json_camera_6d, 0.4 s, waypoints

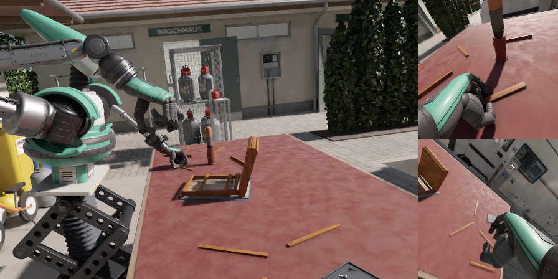R -109 -10 658, 9 97 22, 99 -12 11, 13, tips 17 27 107, 17 66 108, 7 44 74, -10 40 66, -21 39 59. L -148 153 1547, 34 94 -7, -74 22 -64, 13, tips 18 -27 106, 18 -66 107, 6 -43 75, -10 -40 66, -21 -39 60. Base. Camera 481, -9 -97 -22
{"right": {"position": [-0.109, -0.010, 0.658], "rotation": [-0.137, -0.209, 0.968, 0.986, -0.121, 0.114], "gripper": 0.013, "thumb": [0.017, 0.027, 0.107], "index": [0.017, 0.066, 0.108], "middle": [0.007, 0.044, 0.074], "ring": [-0.010, 0.040, 0.066], "little": [-0.021, 0.039, 0.059]}, "left": {"position": [-0.148, 0.153, 1.547], "rotation": [0.584, -0.267, -0.766, -0.736, 0.224, -0.639], "gripper": 0.013, "thumb": [0.018, -0.027, 0.106], "index": [0.018, -0.066, 0.107], "middle": [0.006, -0.043, 0.075], "ring": [-0.010, -0.040, 0.066], "little": [-0.021, -0.039, 0.060]}, "base": [0.000, 0.000, 0.000]}

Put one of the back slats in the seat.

{"right": {"position": [-0.108, -0.010, 0.658], "rotation": [-0.137, -0.209, 0.968, 0.986, -0.121, 0.114], "gripper": 0.013, "thumb": [0.017, 0.027, 0.107], "index": [0.017, 0.066, 0.108], "middle": [0.007, 0.044, 0.074], "ring": [-0.010, 0.040, 0.066], "little": [-0.021, 0.039, 0.059]}, "left": {"position": [-0.148, 0.155, 1.548], "rotation": [0.578, -0.265, -0.772, -0.742, 0.223, -0.632], "gripper": 0.012, "thumb": [0.017, -0.027, 0.106], "index": [0.017, -0.066, 0.107], "middle": [0.006, -0.043, 0.074], "ring": [-0.010, -0.040, 0.065], "little": [-0.021, -0.039, 0.059]}, "base": [0.000, 0.000, 0.000]}
